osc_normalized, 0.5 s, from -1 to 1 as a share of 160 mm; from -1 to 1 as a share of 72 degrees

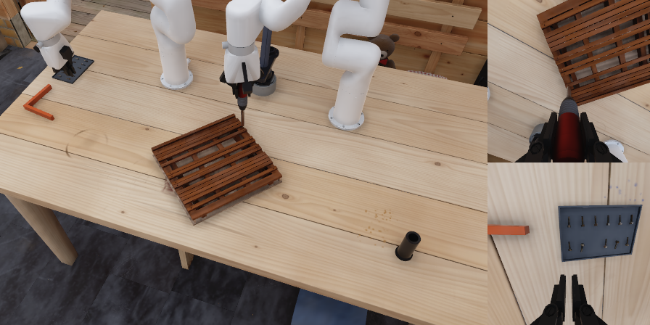R 212 -692 73, -15 4 -99, -98 9 15, 8. L 272 14 229, 0 1 -100, 47 -88 -1, 32. Camera 1209 348 1122, -59 -21 -78, -32 95 -1

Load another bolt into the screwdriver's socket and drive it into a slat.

[-0.472, -0.229, -0.135, -0.177, -0.077, -0.080, 0.80, 0.000, 0.000, 0.000, 0.000, 0.000, 0.000, 1.00]
